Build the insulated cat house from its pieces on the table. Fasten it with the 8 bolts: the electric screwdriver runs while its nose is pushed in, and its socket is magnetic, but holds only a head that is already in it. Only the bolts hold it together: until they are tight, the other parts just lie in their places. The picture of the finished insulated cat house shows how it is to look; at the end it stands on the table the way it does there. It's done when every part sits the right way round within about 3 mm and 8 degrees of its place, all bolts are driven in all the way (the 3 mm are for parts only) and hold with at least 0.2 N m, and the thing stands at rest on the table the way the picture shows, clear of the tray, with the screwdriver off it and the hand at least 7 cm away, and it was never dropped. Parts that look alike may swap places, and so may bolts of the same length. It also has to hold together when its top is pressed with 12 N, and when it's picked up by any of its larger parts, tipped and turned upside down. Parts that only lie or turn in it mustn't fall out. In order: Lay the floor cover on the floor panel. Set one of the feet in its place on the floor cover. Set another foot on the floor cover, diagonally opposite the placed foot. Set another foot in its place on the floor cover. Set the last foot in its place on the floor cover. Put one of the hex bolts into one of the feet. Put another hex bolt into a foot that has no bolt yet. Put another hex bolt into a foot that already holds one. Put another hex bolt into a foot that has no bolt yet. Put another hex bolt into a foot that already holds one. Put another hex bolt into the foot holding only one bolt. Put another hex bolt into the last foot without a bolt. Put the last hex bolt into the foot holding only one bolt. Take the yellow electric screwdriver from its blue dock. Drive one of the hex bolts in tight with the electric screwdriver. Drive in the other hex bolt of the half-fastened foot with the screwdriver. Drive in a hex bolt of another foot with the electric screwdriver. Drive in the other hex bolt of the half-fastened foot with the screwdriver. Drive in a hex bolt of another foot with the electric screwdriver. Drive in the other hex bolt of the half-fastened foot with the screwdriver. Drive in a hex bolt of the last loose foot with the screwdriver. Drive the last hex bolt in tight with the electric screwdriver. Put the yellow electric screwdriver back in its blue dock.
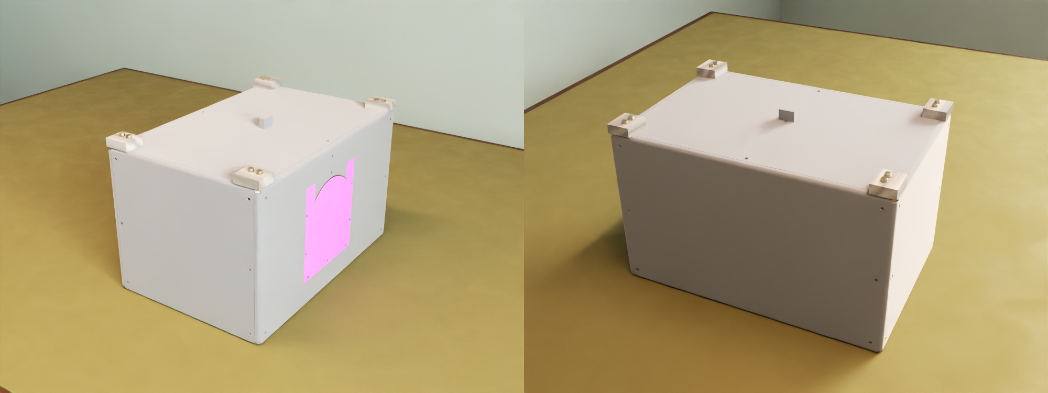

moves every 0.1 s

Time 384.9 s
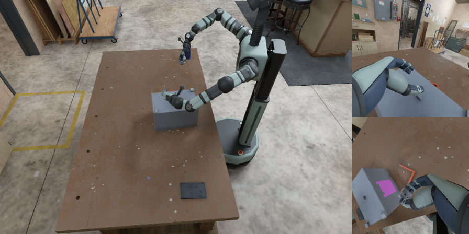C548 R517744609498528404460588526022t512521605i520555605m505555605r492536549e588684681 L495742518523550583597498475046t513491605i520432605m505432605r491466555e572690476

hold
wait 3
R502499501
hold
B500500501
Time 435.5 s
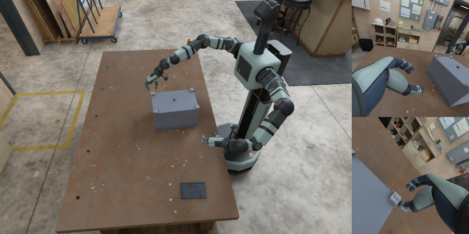C548 R463751541500600499401500486038t513514605i520565605m505565605r492534555e549683579 L549742432476550583596498528046t513491605i520432605m505432605r491466555e636690435

Rt500487501i497515501m499481485
Rt500480499i496519499m499474469
Rt500480498i495518497m500480466
Ri495511498m501491473
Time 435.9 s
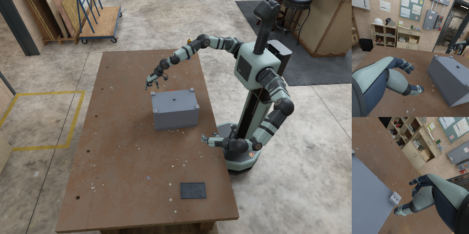C548 R463751541500600499401500486053t513496605i516584605m504539577r492534555e549683579 L549742432476550583596498528046t513491605i520432605m505432605r491466555e636690435

Rm501497489
Rm501499495
Rm500500497
hold
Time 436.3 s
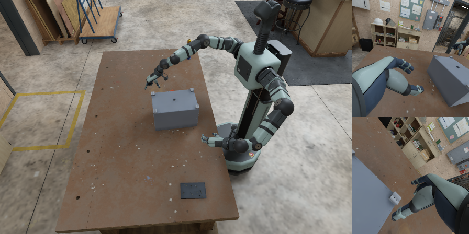C548 R463751541500600499401500486060t513489603i513588604m505536564r492534555e549683579 L549742432476550583596498528046t513491605i520432605m505432605r491466555e636690435

hold
B500502502
B500509508
B501521517
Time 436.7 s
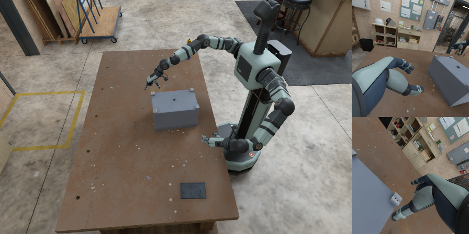C548 R463751539500600499401500485060t513489603i513588604m505537562r492534555e549683577 L550742430476551583596498529046t513491605i520432605m505432605r491466555e637690434

B501533527
B500544536
B500551542
B500555545
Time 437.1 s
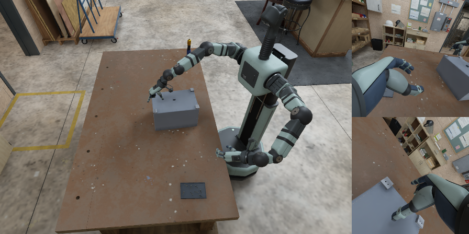C548 R470751511501600499403500477060t513489603i513588604m505537562r492534555e554683551 L566742409469551581593498537046t513491605i520432605m505432605r491466555e656690418

B500554545
B500552543
B500545538
B500537531
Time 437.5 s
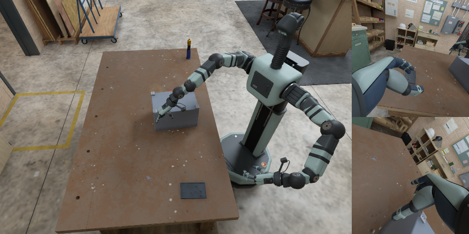C548 R488750463500600499407500464060t513489603i513588604m505537562r492534555e563683520 L597742376458550576587498549046t513491605i520432605m505432605r491466555e681690400

B500526522
B501513511
B502507507
B504513511
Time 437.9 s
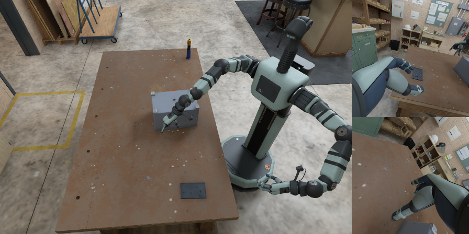C548 R495750449500600499408500460060t513489603i513588604m505537562r492534555e567683509 L608742367455550574585498553046t513491605i520432605m505432605r491466555e690689394

L500499502 B507526521
B510538531
B513547539
B514553543
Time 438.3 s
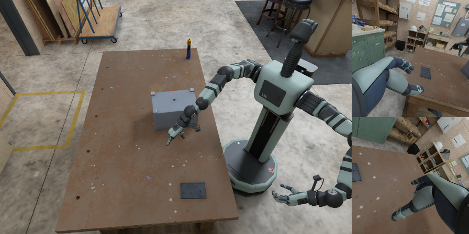C548 R506751422501600499412500453060t513489603i513588604m505537562r492534555e574683487 L625742349449551570580498560046t513491605i520432605m505432605r491466555e706691383

B515555545
B514552543
B513548540
B510539533
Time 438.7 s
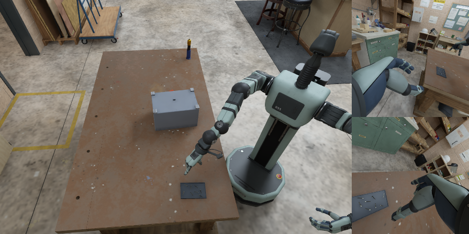C548 R528751381500600500419500442060t513489603i513588604m505537562r492534555e587683455 L656743324440550563572498570046t513491605i520432605m505432605r491466555e731690368

B508530525
B505517514
hold
hold
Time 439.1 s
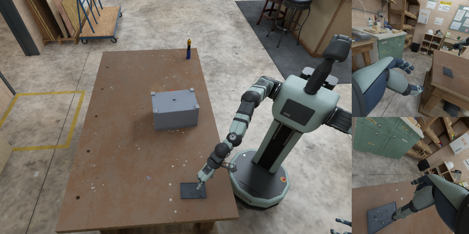C548 R539750366500600500422500438060t513489603i513588604m505537562r492534555e593683443 L669743315437550560568498573046t513491605i520432605m505432605r491466555e741689363

hold
hold
R504499498500500500500
hold
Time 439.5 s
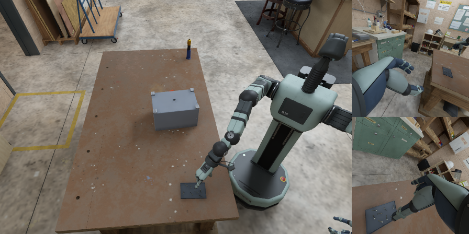C548 R537751368501600499421500438060t513489603i513588604m505537562r492534555e593683443 L667742316438551560568498573046t513491605i520432605m505432605r491466555e741690363

hold
hold
hold
hold
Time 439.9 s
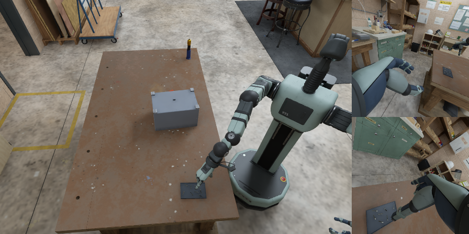C548 R537751367501600499421500438060t513489603i513588604m505537562r492534555e593683443 L668742316438550560568498573046t513491605i520432605m505432605r491466555e741690363

hold
hold
Rt500502501i500498501
R500498503t500505501i500495501
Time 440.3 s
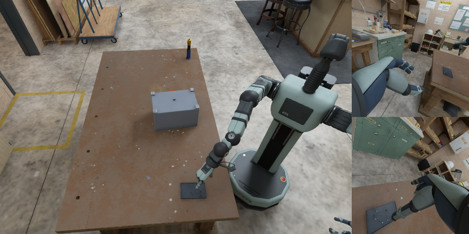C548 R538750367501600499421500438060t513489603i513587604m505537562r492534555e593683443 L668742316438550560568498573046t513491605i520432605m505432605r491466555e741690363

R499497504t500506501i500494500
R499497506500499500500t500508499i500492495
R499500507500498500500t500510495
R498506509500497500500t500509494i500494492
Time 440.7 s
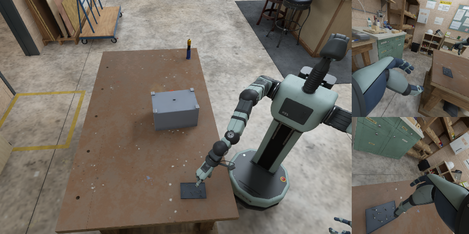C548 R537750368501600499422500437047t512497603i513577602m505537562r492534555e592682444 L668742316438550560568498573046t513491605i520432605m505432605r491466555e741690363

R497512512500497500500i500493490
R496518513500497500500i500491492
R496522513500497500500t500496492i501490495
R495526515500496500500t499499488i501490498
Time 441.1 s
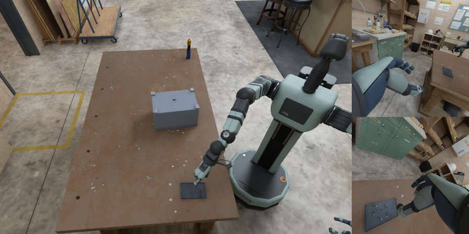C548 R536757372501600500425500434033t513506600i513567592m505537562r492534555e589682447 L668742316438550560568498573046t513491605i520432605m505432605r491466555e741690363

R496528515500496500500t500505490i501490499
R497530517500496500500t500508493i501490500
R497532519500496500500t501510496i501490500
R497535518500495500500t501510499i501495500
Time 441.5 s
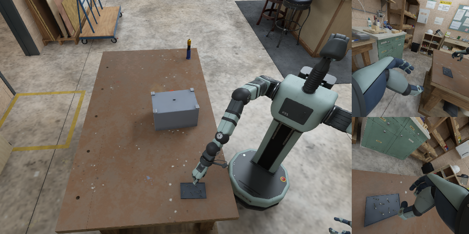C548 R534770379501600500429501429020t513513591i514555592m505536562r492534555e584685450 L668742316438550560568498573046t513491605i520432605m505432605r491466555e741690363

R497540517500495500500t501511500i500495500
R498544517499495500500t501509500
R498547518499495500500t501508500i500498500
R497543516500495501500t500501499i500497499
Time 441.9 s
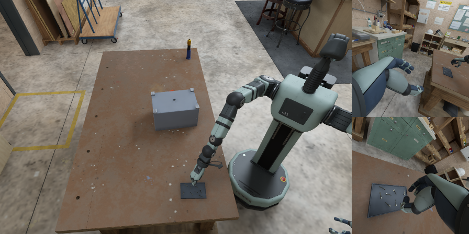C548 R533785384501600500434500425008t514523591i515551592m505536562r492534555e579695451 L668742316438550560568498573046t513491605i520432605m505432605r491466555e741690363

R497537513500496501500t500505497i502491495m500500499r500500499
R499527508t501512494i503485491m500500497r500500497
R500518505500499500500t502516492i503485490
R500508503t501511495i501493496m500500497
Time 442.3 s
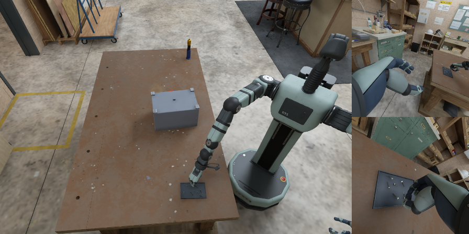C548 R532800389500600500438500422000t515531587i517541587m505536560r492534553e578704452 L668742316438550560568498573046t513491605i520432605m505432605r491466555e741690363

Rt500497503i498509505m500500502r500500503
Rm500500503
hold
hold
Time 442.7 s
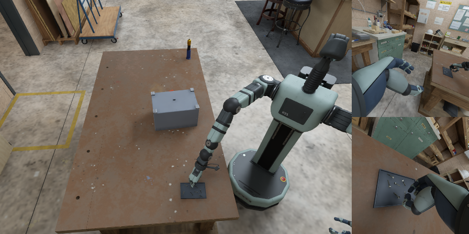C548 R532801389500600500438500422001t515529590i515549591m505536562r492534555e578705452 L668742316438550560568498573046t513491605i520432605m505432605r491466555e741690363

hold
Ri500501500
Rt499496500i499505500
Rt499492500i499508500
Rt499489501i499510500
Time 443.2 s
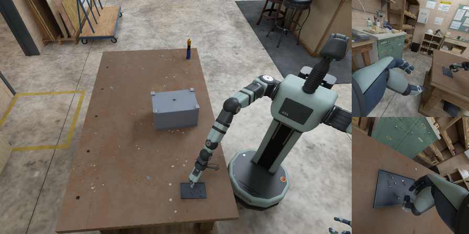C548 R532801389500600500438500422010t514524590i514555592m505536562r492534556e578705452 L668742316438550560568498573046t513491605i520432605m505432605r491466555e741690363

Rt499489501i499511500
Rt499489501i499511500
Rt499489502i499511502
Rt499488506i499511506
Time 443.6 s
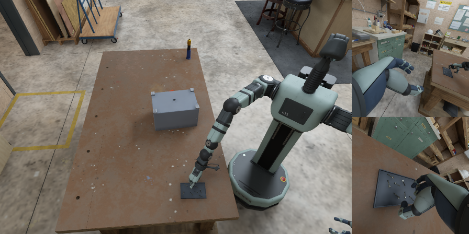C548 R532801389500600500438500422027t513512592i513567592m505536562r492534556e578705452 L668742316438550560568498573046t513491605i520432605m505432605r491466555e741690363

Rt499488510i499511510
Rt500488511i500509511
Rt501488507i500511507
Rt502491503i501510502
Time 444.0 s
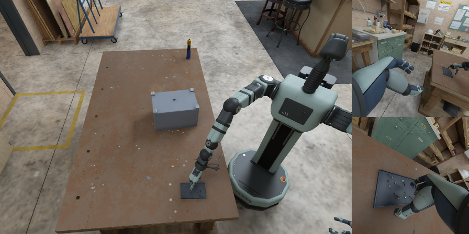C548 R532801389500600500438500422053t513495604i512584605m505536562r492534556e578705452 L668742316438550560568498573046t513491605i520432605m505432605r491466555e741690363

Rt500494500
Rt499496499i500503499
hold
hold
hold
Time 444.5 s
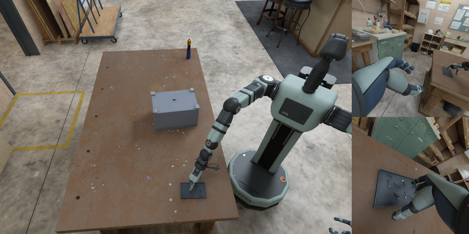C548 R532801389500600500438500422060t512490603i513589604m505536562r492534556e578705452 L668742316438550560568498573046t513491605i520432605m505432605r491466555e741690363

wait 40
Rt500504501i500496501
Rt500509500i500490499
Rt500511496i500488494
Rt500513491i500488490
Rt500511488i500490488
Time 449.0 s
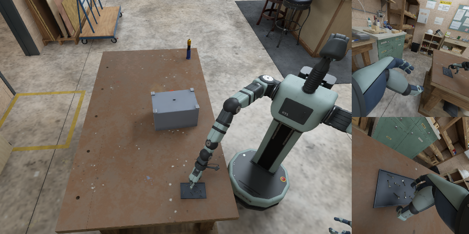C548 R532801389500600500438500422041t512502600i513575599m505536562r492534556e578705452 L668742316438550560568498573046t513491605i520432605m505432605r491466555e741690363

Rt501511490i501490492
Rt501510494i501490496
Rt501510498i501490500
Rt501510499i501489500
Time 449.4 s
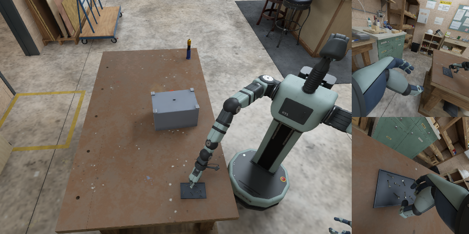C548 R532801389500600500438500422020t514516591i514561592m505536562r492534556e578705452 L668742316438550560568498573046t513491605i520432605m505432605r491466555e741690363

Rt501510500i501489501
Ri501495500
Ri501495500
Rt500505500
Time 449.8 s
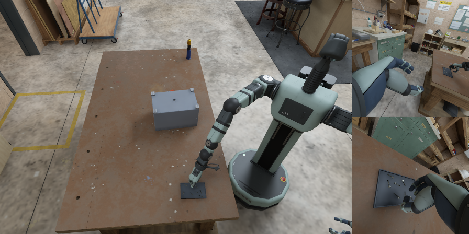C548 R532801389500600500438500422007t514524591i515553592m505536562r492534556e578705452 L668742316438550560568498573046t513491605i520432605m505432605r491466555e741690363

Rt500497499i501495498
Rt501506496i502489494m500500498r500500498
Rt502513492i503483490m500500497
Rt502516492i503485491r500500497
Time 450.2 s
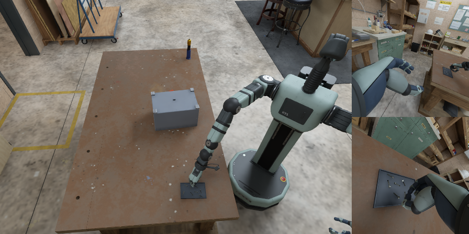C548 R532801389500600500438500422000t515531587i517541586m505536560r492534554e578705452 L668742316438550560568498573046t513491605i520432605m505432605r491466555e741690363

Rt501511495i501493497m500500497
Rt499497503i498509505m500500502r500500502
hold
Rt499496503m500499503
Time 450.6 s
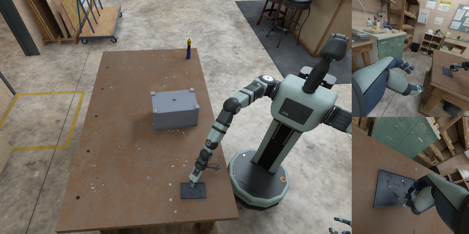C548 R532801389500600500438500422000t515531589i516546590m505536560r492534555e578705452 L668742316438550560568498573046t513491605i520432605m505432605r491466555e741690363

Rm500500502
hold
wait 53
R501501501
R501504501
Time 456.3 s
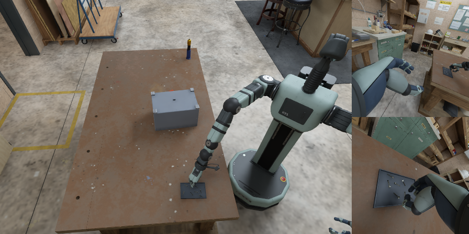C548 R532801389500600500438500422002t514529590i515550592m505536562r492534556e578705452 L668742316438550560568498573046t513491605i520432605m505432605r491466555e741690363

R501509501
R502515502499501500500
R502518502
R500516501
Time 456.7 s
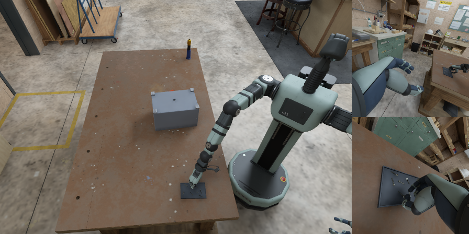C548 R533807389500600500437500422002t514529590i515550592m505536562r492534556e578710451 L668742316438550560568498573046t513491605i520432605m505432605r491466555e741690363

R500512501
R501508501
hold
hold
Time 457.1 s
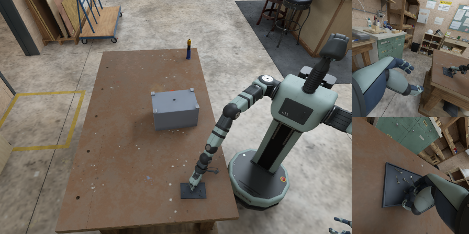C548 R533811389500600500437500422002t514529590i515550592m505536562r492534556e579714451 L668742316438550560568498573046t513491605i520432605m505432605r491466555e741690363

R500499502
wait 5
R500500501
R501501501
R501502501
